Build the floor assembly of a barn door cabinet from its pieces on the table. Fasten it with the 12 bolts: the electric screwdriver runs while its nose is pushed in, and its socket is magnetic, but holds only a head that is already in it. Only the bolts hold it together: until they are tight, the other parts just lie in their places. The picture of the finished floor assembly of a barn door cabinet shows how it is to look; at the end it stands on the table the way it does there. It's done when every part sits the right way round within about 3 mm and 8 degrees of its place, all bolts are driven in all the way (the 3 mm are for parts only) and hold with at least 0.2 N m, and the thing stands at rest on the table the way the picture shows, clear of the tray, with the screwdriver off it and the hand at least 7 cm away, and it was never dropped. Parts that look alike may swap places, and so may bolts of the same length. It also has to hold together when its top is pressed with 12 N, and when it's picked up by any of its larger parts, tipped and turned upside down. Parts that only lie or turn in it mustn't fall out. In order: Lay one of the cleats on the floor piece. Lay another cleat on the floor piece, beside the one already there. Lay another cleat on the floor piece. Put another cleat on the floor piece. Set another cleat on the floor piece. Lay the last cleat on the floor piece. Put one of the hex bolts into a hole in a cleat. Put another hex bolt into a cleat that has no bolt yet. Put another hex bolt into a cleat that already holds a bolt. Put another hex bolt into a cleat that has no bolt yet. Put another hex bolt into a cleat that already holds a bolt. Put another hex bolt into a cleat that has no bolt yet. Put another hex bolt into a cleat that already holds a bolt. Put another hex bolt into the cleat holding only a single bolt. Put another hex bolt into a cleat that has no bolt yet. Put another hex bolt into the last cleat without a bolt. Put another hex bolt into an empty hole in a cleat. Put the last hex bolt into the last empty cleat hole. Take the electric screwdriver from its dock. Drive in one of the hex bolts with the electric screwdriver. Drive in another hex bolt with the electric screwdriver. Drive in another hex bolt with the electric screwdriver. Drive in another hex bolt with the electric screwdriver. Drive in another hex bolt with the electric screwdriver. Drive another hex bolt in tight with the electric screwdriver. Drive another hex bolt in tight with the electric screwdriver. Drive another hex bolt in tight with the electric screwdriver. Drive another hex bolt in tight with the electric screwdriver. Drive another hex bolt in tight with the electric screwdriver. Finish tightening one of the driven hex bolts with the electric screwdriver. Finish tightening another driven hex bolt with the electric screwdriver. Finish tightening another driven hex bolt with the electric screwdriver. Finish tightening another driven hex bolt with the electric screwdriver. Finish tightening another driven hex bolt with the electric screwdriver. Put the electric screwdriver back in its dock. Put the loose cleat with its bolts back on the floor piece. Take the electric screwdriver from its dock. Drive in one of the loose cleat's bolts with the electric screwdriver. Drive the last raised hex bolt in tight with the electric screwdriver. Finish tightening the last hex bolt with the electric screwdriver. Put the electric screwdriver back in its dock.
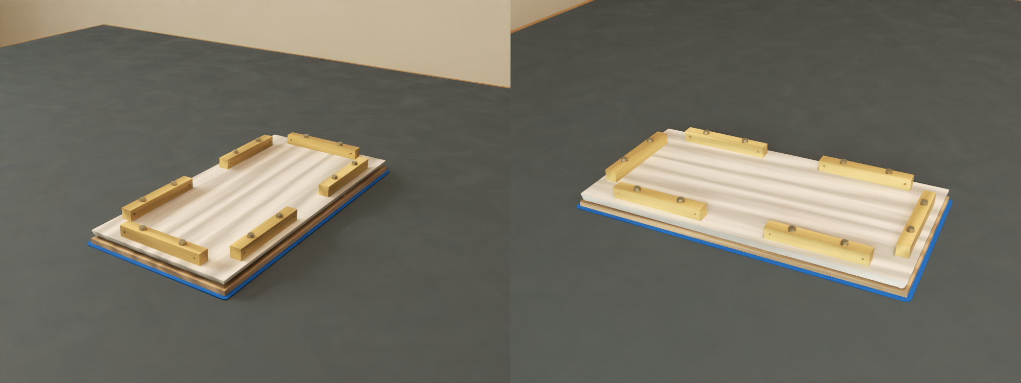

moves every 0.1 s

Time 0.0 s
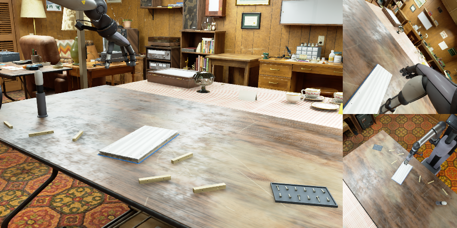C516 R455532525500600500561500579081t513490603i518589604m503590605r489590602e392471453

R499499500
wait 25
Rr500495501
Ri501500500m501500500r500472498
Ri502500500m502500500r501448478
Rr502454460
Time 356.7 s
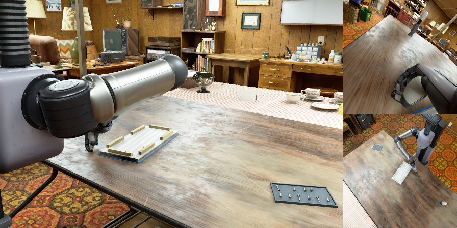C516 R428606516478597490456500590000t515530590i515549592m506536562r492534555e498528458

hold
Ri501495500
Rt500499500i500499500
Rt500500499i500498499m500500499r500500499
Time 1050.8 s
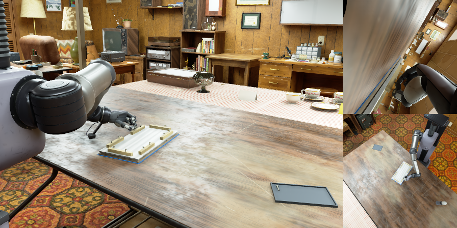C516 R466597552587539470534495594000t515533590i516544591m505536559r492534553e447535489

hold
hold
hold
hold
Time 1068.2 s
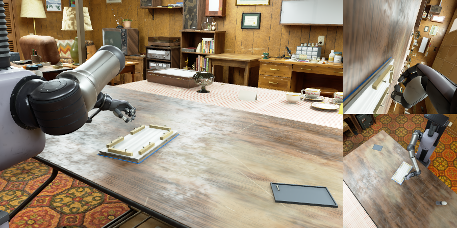C516 R463589553576561476535492593002t515529591i515550592m505536562r492534555e455524486

B500498500
B498491500
B496481500
B493470500
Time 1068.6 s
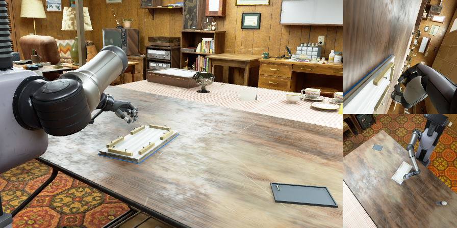C516 R467589550576560476535493593002t515529591i515550592m505536562r492534555e458524484

R502499498 B491460500
B490451500
B489443500
B487438500
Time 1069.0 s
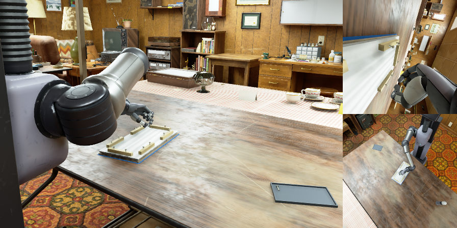C516 R484590538576560476535493593002t515529591i515550592m505536562r492534555e473524472

B485434500
B485431500
B485430500
B486432500
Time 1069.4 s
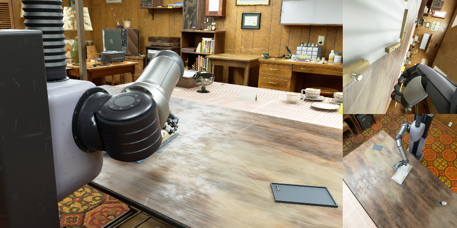C516 R504589522576560476535492593002t515529591i515550592m505536562r492534555e496524454

B486435500
B487440500
B489446500
B491454500
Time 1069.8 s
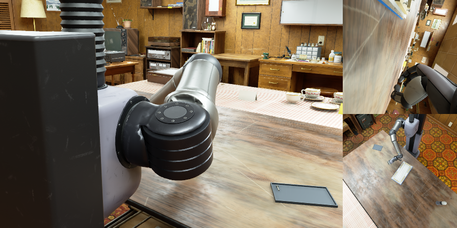C516 R527589504576561476535492593002t515529591i515550592m505536562r492534555e516524439

B492463500
B494474500
B497485500
hold
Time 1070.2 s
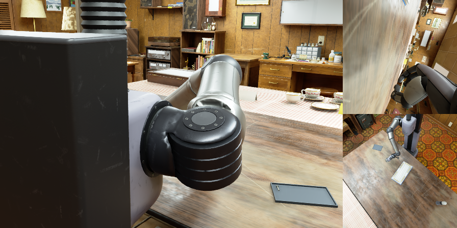C516 R535589498576561476535492593002t515529591i515550592m505536562r492534555e526525431

hold
hold
hold
hold
